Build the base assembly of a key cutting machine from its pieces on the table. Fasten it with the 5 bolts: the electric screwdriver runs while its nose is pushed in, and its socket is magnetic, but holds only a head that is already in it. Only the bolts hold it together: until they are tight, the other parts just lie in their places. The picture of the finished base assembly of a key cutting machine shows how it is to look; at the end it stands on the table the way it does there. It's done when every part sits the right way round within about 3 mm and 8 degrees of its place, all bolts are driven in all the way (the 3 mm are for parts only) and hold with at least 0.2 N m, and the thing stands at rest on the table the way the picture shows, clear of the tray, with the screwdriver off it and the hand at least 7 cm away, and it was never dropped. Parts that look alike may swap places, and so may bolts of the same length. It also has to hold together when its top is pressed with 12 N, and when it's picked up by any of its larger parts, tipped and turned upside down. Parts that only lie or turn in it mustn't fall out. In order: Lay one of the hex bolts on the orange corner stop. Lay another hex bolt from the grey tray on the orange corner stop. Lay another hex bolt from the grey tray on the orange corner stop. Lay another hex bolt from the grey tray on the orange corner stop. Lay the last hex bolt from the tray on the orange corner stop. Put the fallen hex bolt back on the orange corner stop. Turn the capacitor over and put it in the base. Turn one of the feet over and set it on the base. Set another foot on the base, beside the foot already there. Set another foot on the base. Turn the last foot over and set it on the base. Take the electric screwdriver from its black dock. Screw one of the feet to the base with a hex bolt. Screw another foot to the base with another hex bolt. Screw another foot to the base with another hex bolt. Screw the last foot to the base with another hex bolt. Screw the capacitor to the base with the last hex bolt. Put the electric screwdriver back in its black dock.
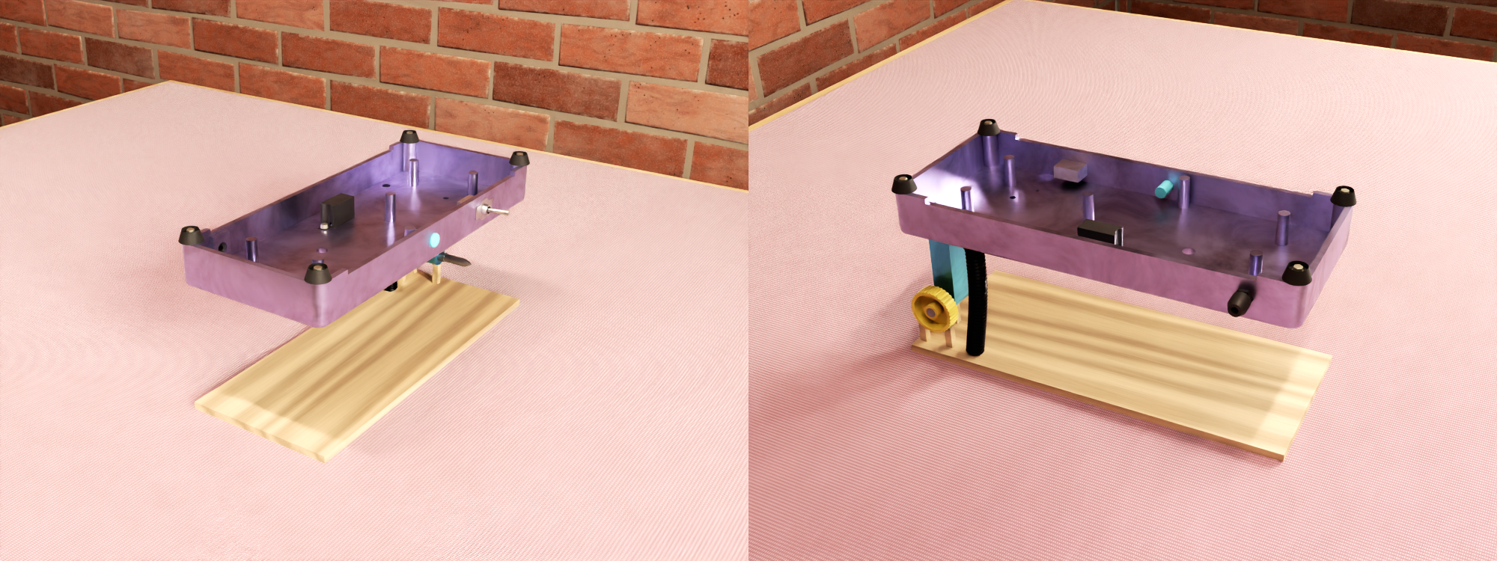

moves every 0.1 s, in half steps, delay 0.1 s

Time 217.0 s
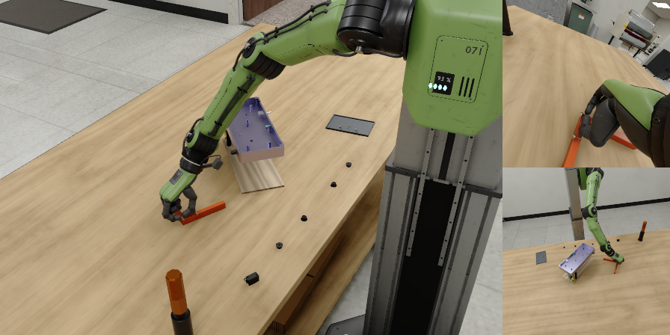C535 R445730514507599485414498448000t519537605i519556607m507544566r490542559e503625538

hold
hold
hold
hold
Rt500499502
hold
hold
Rt500499501
hold
hold
hold
hold
hold
Rt500498501
hold
hold
hold
hold
hold
hold
hold
hold
hold
Rt500499502
hold
Rt500499501
hold
hold
hold
hold
hold
hold
hold
hold
hold
hold
Rt499499501
hold
hold
hold
hold
hold
hold
hold
hold
hold
Rt500499501
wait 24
R500494500500498500500t500494502i499506500m500500502r500499502
R497480501501492498500m500499505r500499504
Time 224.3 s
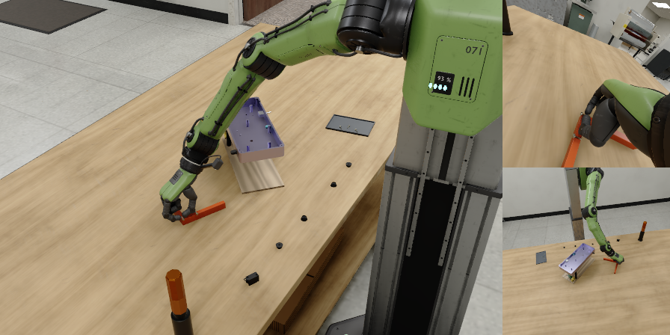C535 R445730514507599485414498448000t519537605i519556607m507544566r490542559e503625538

R496468500500484496500t499496501r500499505
R496458500498478495500t499499500m499500505r500499504
R495452502496474494500r500500503
R492446504496472494500
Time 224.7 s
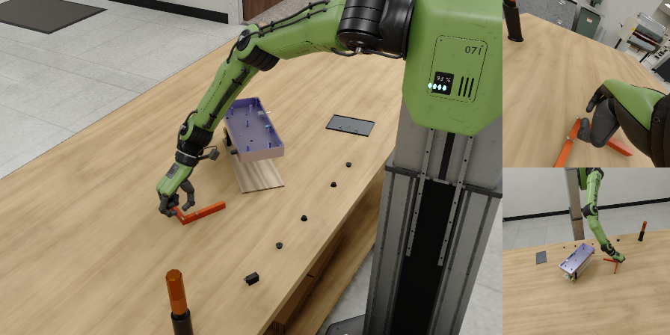C535 R444724515511598486421500439006t518532606i518562607m507543571r490540564e499619538

R493444502495470492500m500500501r500500501
R494442500495470492500m500500501
R496442500495470492500
R500440500495470490500
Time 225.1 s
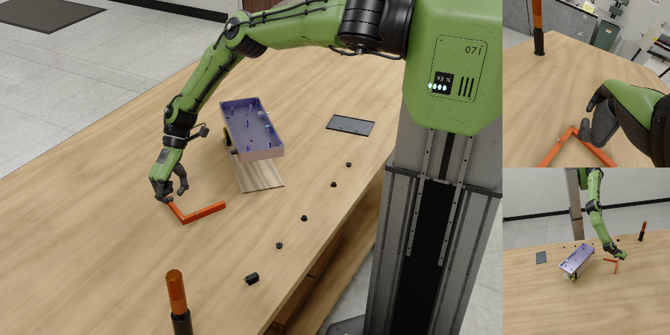C535 R443712515520597486436502423006t518532606i518562608m506544573r490540566e492610536

R503442497495472490500
R505448498495474490500
R505452498496476488500
R503458497497478490500
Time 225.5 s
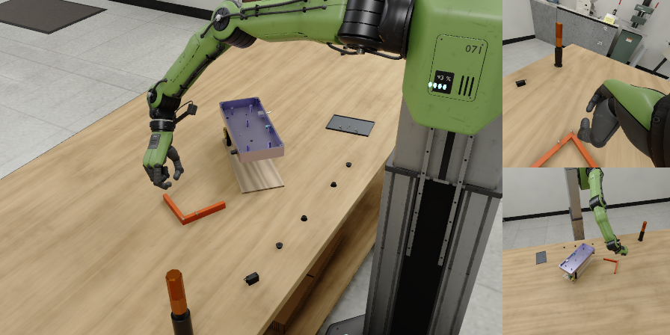C535 R443700515530595488454503411006t518532606i518562608m506544574r490540566e487603533

R504464495499482491500
R504470495498488493500
R505480498498492495500
R504490500
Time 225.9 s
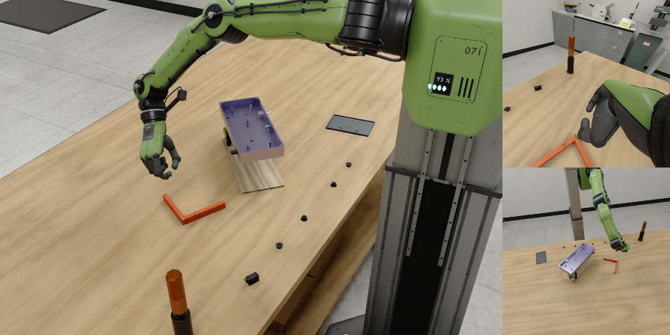C535 R444692515538592491467504406006t518532606i518562608m506544574r490540566e483600530

hold
hold
hold
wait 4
R501498503 B500500494
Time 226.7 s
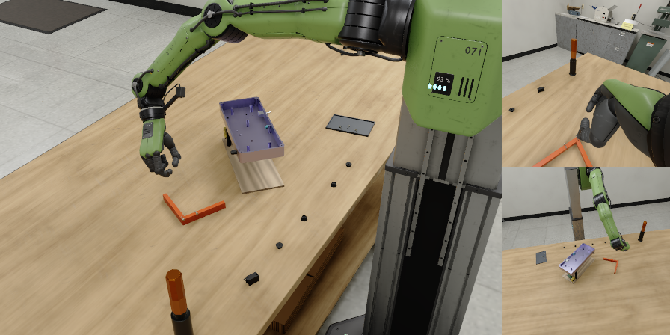C535 R444691515539592491469504405006t518532606i518562608m506544574r490540566e483599529

R504500517500502500500 B500500481
R510502542500508500500 B500500465
R517502562500512500500 B500500451
R522500566500512500500 B500500441
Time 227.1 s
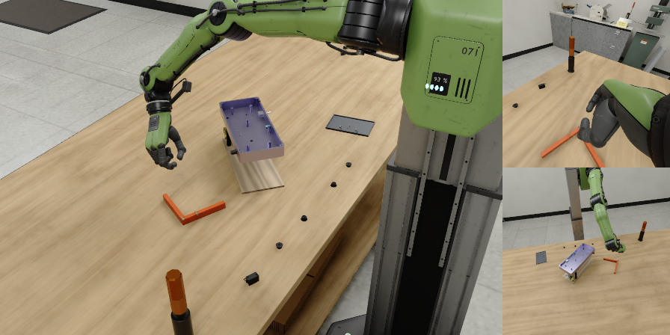C535 R448691527538592488461504408006t518532606i518562608m506544574r490540566e487600537

R524500556500510500500 B500500434
R522500538500508500500 B500500430
R517500523500506500500 B500500430
R509498510 B500500433
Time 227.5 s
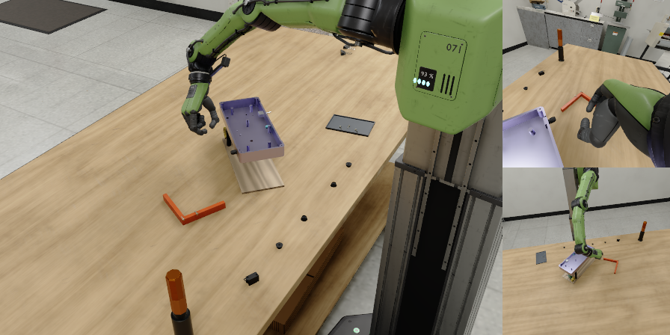C535 R467691566533592478438504422006t518532606i518562608m506544574r490540566e507604560

R499498497 B500500441
R485500482502496501500 B500500451
R472500466502492501500 B500500465
R461498456502490501500 B500500479
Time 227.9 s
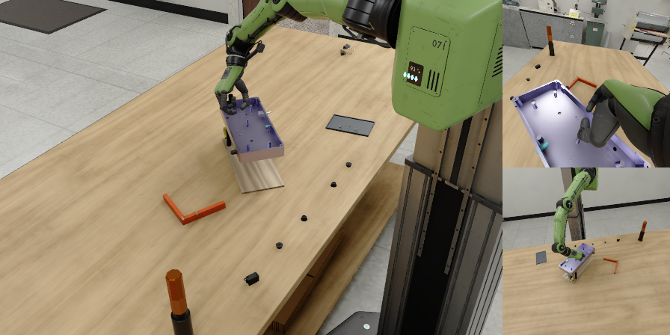C535 R486691588529592472425503434006t518532606i518562608m506544574r490540566e523604575

R454496451502488501500 B500500492
R461496456502490501500 B499500493
R481498476 B497500484
R509500505500502500500 B495500472
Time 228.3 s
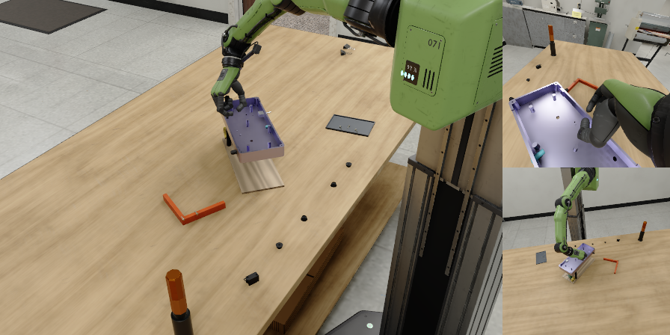C535 R482691583530592474427504432006t518532606i518562608m506544574r490540566e522600576

R527500529498506499500 B494500462
R535500537497508501500 B493500454
R533502532497508501500 B492500446
R531502525500508500500 B490501438
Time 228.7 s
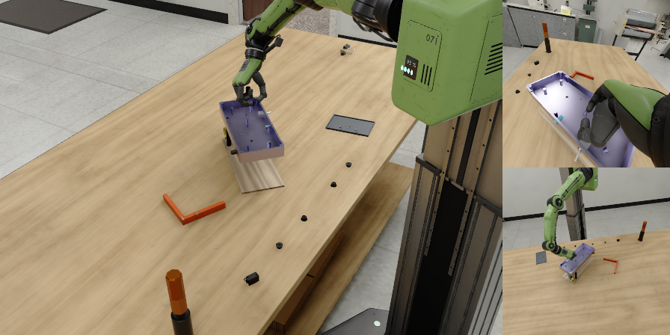C535 R497691597527592470420504441006t518532606i518562608m506544574r490540566e538601585

R533500521500506500500 B489501432
R534498519500506500500 B489501428
R527500514500506500500 B488501424
R521500508 B488501422
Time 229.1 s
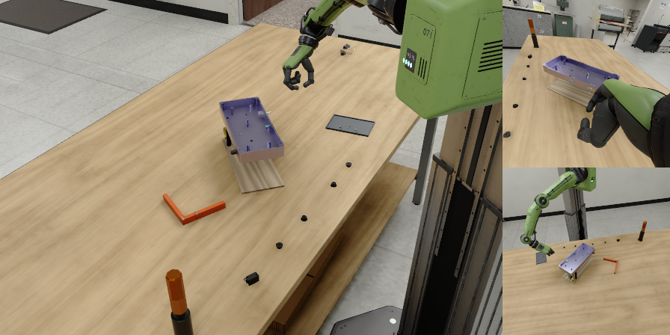C535 R533691620518592464407503462006t518532606i518562608m506544574r490540566e570603597

R514500503500502500500 B488501422
R508498501 B488501422
B488501423
R498500499 B488501426
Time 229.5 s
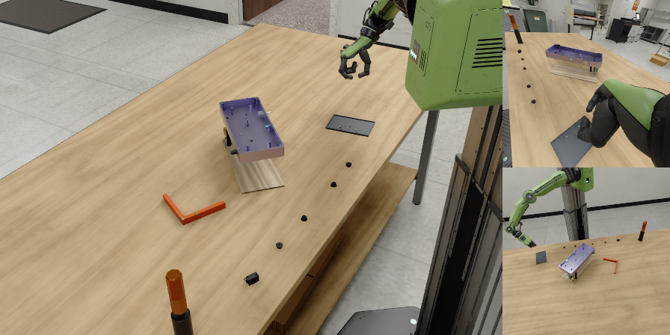C535 R584691635507592461400503491006t518532606i518562608m506544574r490540566e606604602

R490500498500498500500 B489501431
R479498499500496500500 B490501437
R473498498501496498500 B491501444
R468500499501494498500 B492501451
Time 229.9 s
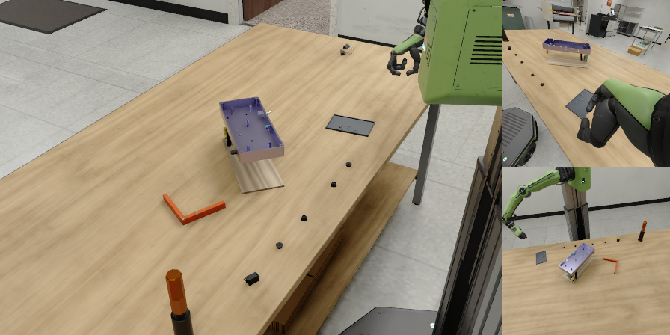C535 R621691636498592460401503511006t518532606i518562608m506544574r490540566e636604599

R464500499500494500500 B494500459
R459498502500494500500 B495500469
R454498504500492500500 B496500479
R452498503500492500500 B498500489
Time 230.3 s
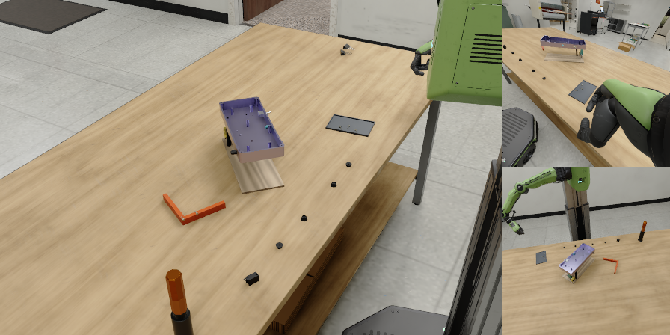C535 R636691634495592460402504520006t518532606i518562608m506544574r490540566e651602597

R452498503500492500500
R456498503500492500500
R470500501
R485500499500498500500
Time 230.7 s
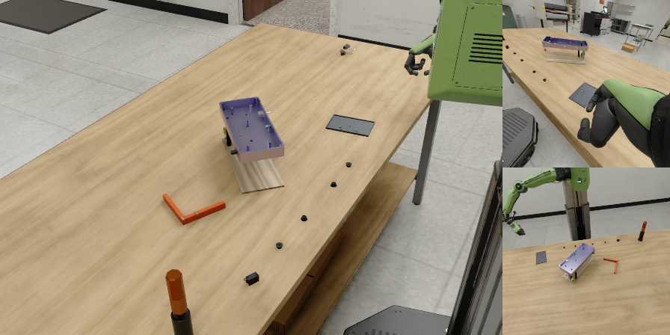C535 R630690635497592460401504516006t518532606i518562608m506544574r490540566e650599599

R496500500
hold
hold
hold
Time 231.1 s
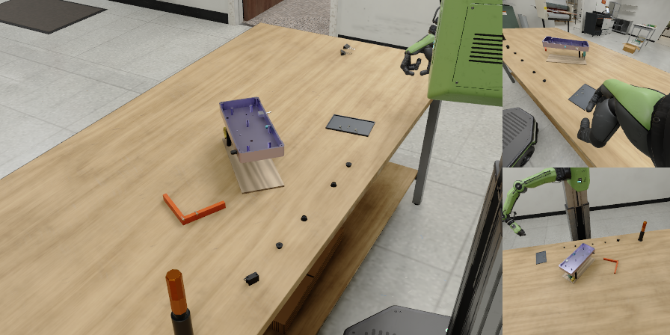C535 R628690635498592460401504515006t518532606i518562608m506544574r490540566e649599600

hold
hold
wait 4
R497508503501506498500
R493516508501514496500
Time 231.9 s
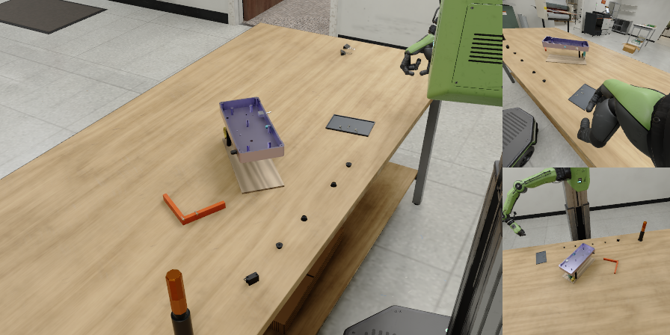C535 R628690635498592461401504515006t518532606i518562608m506544574r490540566e649599600

R489522513504520495500
R487528519505526493500
R485530522507530494500
R483532523507534494500
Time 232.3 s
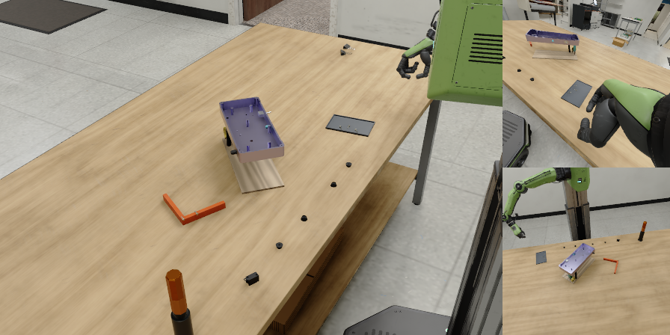C535 R625695637496593463405507529006t518532606i518562608m506544574r490540566e650600599

R485530524506534496500
R485528524506534496500
R485526524506534496500
R483526523508536496500
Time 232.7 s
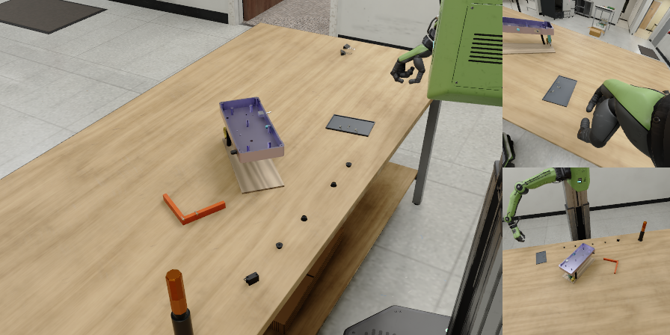C535 R622702643490595469416509553006t518532606i518562608m506544574r490540566e651602598

R485524524507536498500
R487520523506534500500
R488518521506534500500
R488518521506536500500
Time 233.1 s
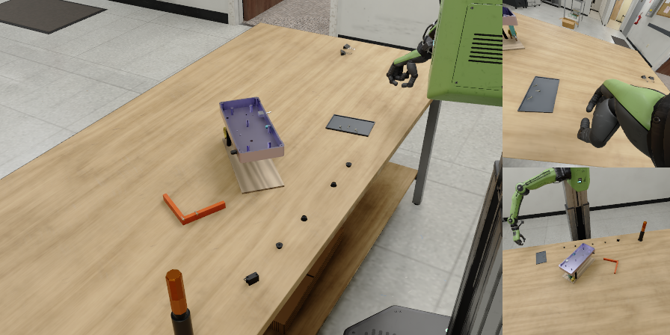C535 R618707648484596476433507574006t518532606i518562608m506544574r490540566e652605596

R490516522506534500500
R492514521506534502500
R493514519506534502500
R493512519507534503500
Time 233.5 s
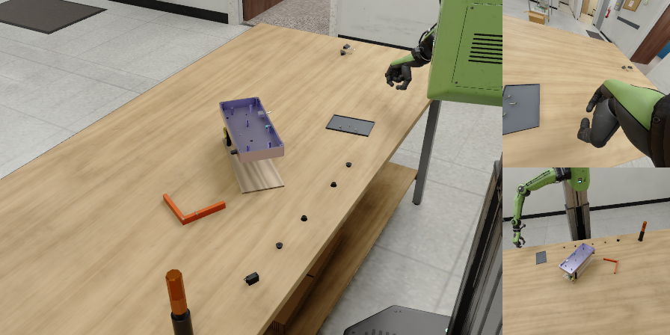C535 R615710653479597485455504589006t518532606i518562608m506544574r490540566e653608595

R492512516507534505500
R493510514507534505500
R494508515507534505500
R497508514507534505500
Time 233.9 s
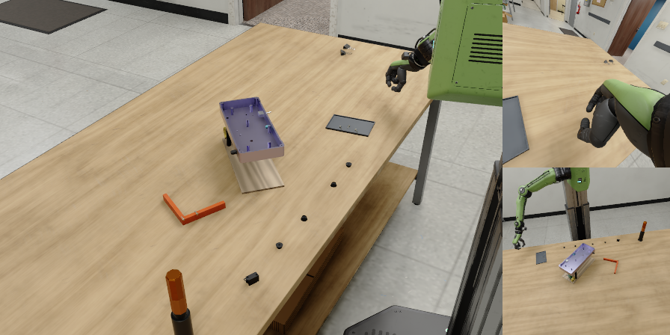C535 R613713657473596496479498598006t518532606i518562608m506544574r490540566e653612593

R498508512507534505500
R498510510506534507500
R497510509506534507500
R497508507506534507500
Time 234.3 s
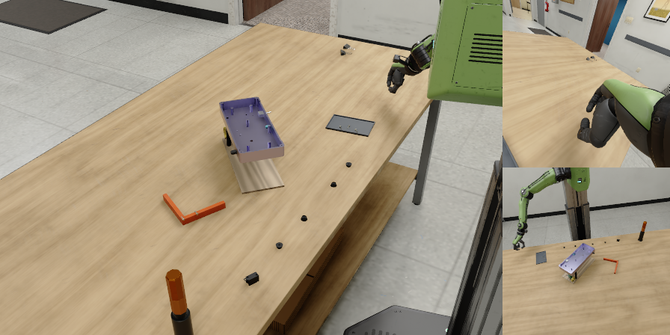C535 R613715660470595508506493600006t518532606i518562608m506544574r490540566e653617590

R498508506507534505500
R499510502507534505500
R498510499504534506500
R497510497504534506500
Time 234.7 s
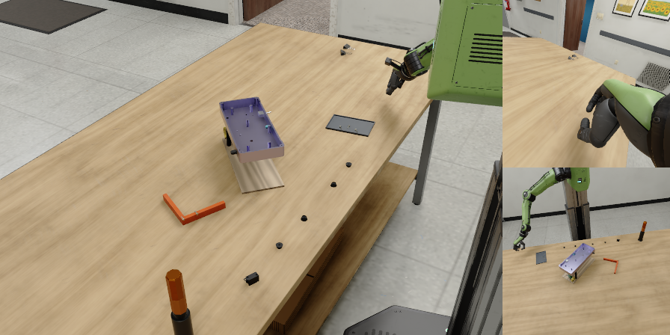C535 R612717662470593520532490594006t518532606i518562608m506544574r490540566e652624588

R496510494504534506500
R495512492504536506500
R494514487502536505500
R491514484502534505500
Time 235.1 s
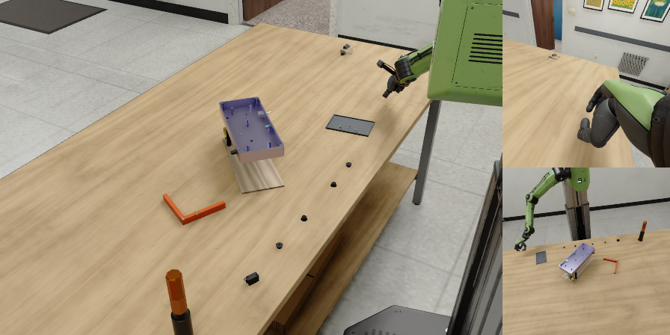C535 R611719662472591531556489582006t518532606i518562608m506544574r490540566e649631585

R489514479500534504500
R486516474500534504500
R482518468499534504500
R476520461497536503500
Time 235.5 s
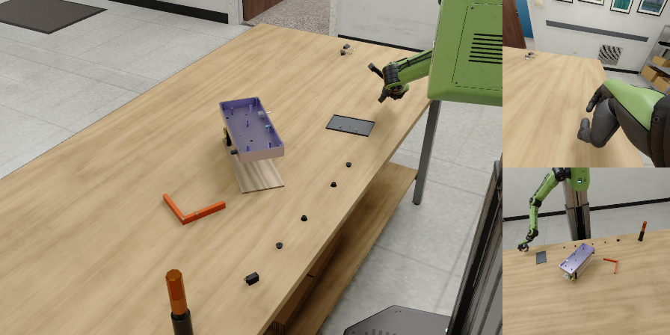C535 R609723657478590538576491565006t518532606i518562608m506544574r490540566e644638581

R470518459497534503500
R467518456494534504500
R463516450495534502500
R456512445493534502500
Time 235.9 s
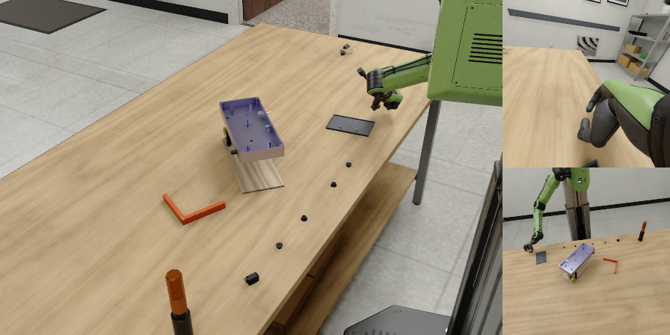C535 R604727649486590541590495542006t518532606i518562608m506544574r490540566e635646577

R448510440491534501500
R442508433489532500500
R440502433487530500500
R443494436488526498500
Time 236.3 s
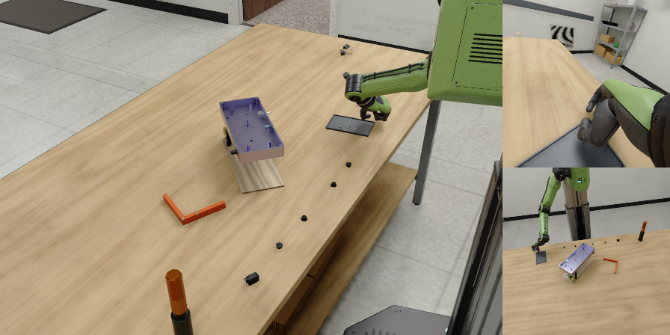C535 R593729635495593537598498518006t518532606i518562608m506544574r490540566e623653572

R449492443490520498500
R456492452492516499500
R465494463492514499500
R473494471494510498500
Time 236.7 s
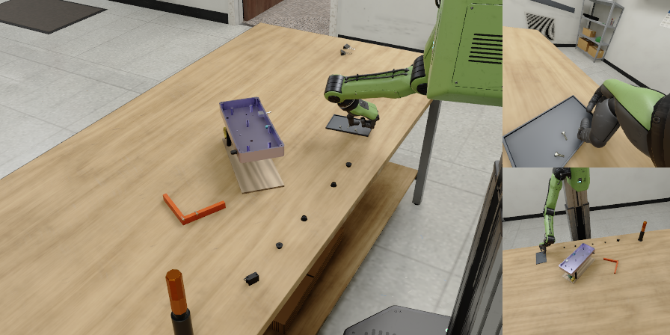C535 R582728623502595530600498502006t518532606i518562608m506544574r490540566e612656568

R485496484
R496500494498502499500
hold
hold
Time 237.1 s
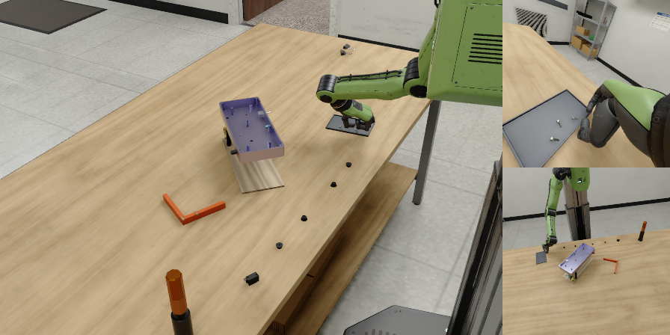C535 R579727618504596528600497497006t518532606i518562608m506544574r490540566e608657567

hold
hold
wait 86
R499504504
R500508506
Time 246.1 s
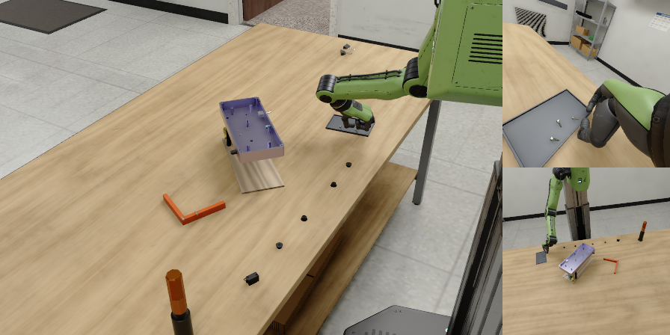C535 R579727619504596527600497497006t518532606i518562608m506544574r490540566e608657567

R500508506499498502500
R500508506
R502508507
R502508507
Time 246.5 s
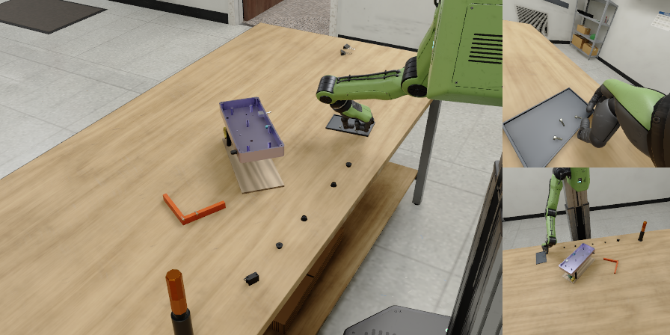C535 R578729620503596527600498498006t518532606i518562608m506544574r490540566e607657568

R500508504
R500508504
R500510504500502500500
R500510506
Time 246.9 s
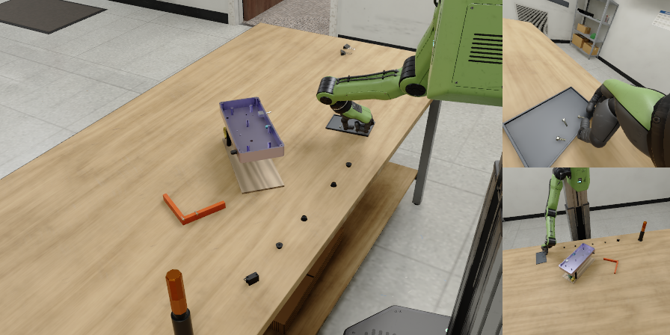C535 R579731621503596527600498498006t518532606i518562608m506544574r490540566e606656568

R500510506499500502500
R500508506
R501506503
R500504500500502500500
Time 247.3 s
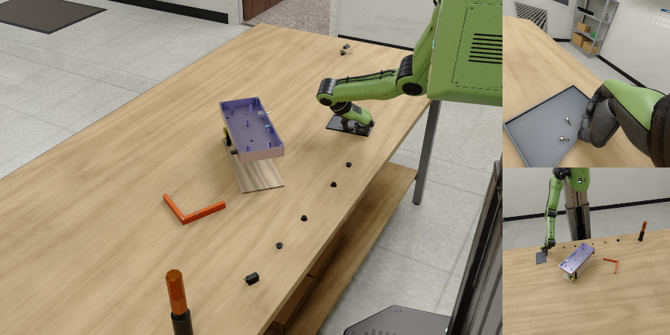C535 R579733623502596526600499497006t518532606i518562608m506544574r490540566e604656569

hold
R500502500
R500504500500502500500
R500504500t499500500
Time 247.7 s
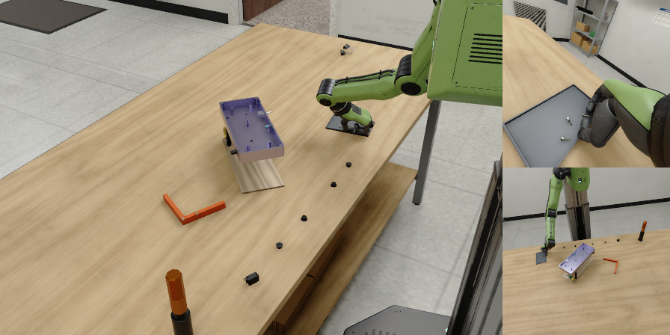C535 R579734623502596526600499496006t518532606i518562608m506544574r490540566e603656569

R500500500
Rt499499501
hold
hold
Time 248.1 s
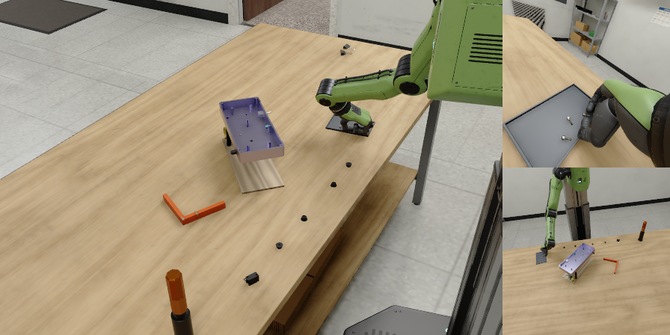C535 R578734623502596526600499495005t518533606i518562608m506544574r490540566e602655569

Rt499498501
Rt499498502
hold
Rt499498502
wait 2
R503504499t499497501
R503506499
R503506499t499503501i500495501
Ri501495500
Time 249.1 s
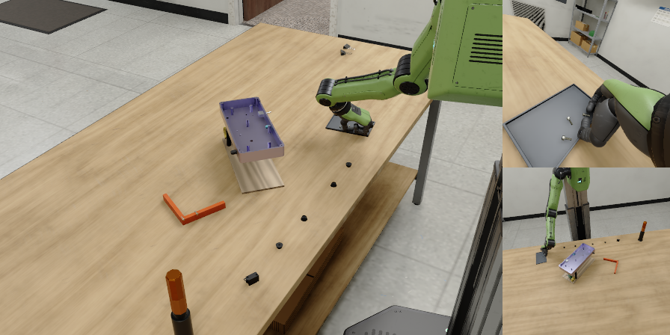C535 R578734623502596526600499495005t518533605i518562608m506544574r490540566e602655569

Ri501495500
R507506498t499502501i500495500
Ri500495500
R508500496t499502501i501495500
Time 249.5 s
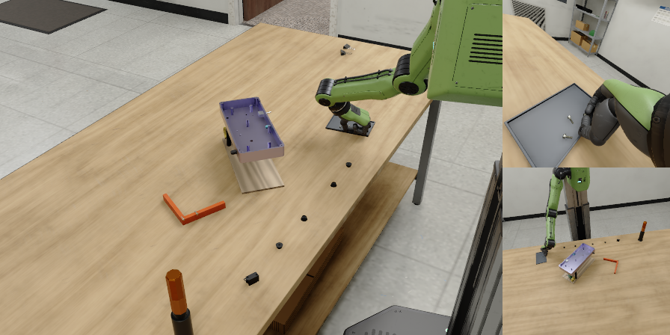C535 R578734623502596526600500495000t519537606i519555608m506544574r490540566e602655569

Rt499502500
Rt499504500
R504506500t499504500
Rt499500499i500499499
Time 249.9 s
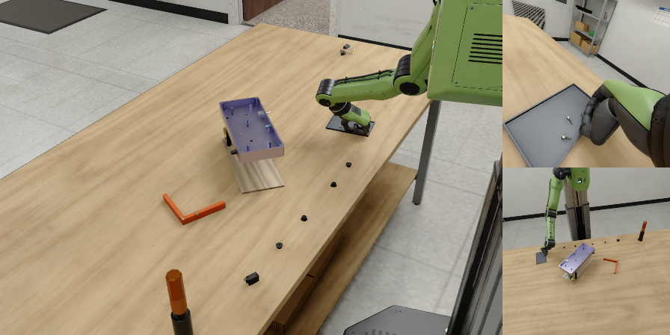C535 R578734623502596526600499495000t519539606i520552608m506544574r490540566e602656569

Rt499501498i500496498m500500498r500500498
Rm500500497r500500497
R503504499m500500497r500500497
Rm500500497r500500497
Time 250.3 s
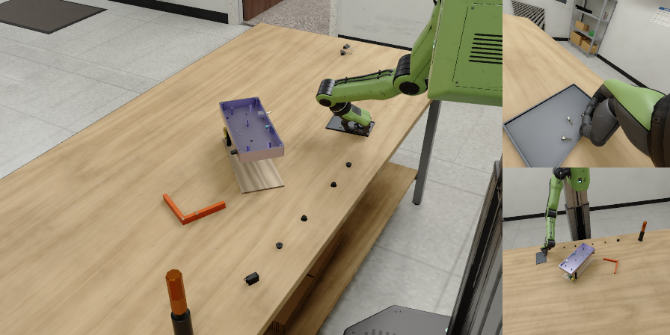C535 R579734623502596526600499495000t518538605i519551607m506544572r490540564e602655569

Rm500500497r500500497
Rm500500497
Rm500500497r500501498
hold
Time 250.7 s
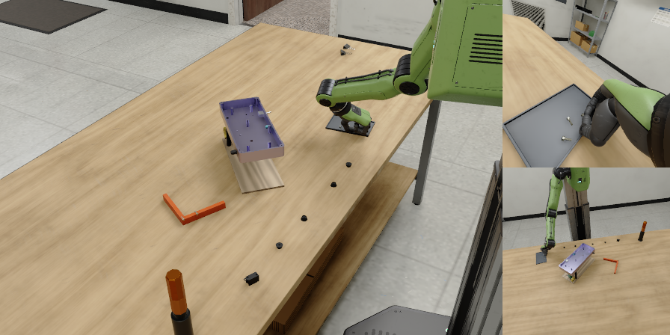C535 R579734623502596526600499495000t518538605i519551607m506544568r490540560e602655569

Rr500501499
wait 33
Rt500503500
hold
hold
hold
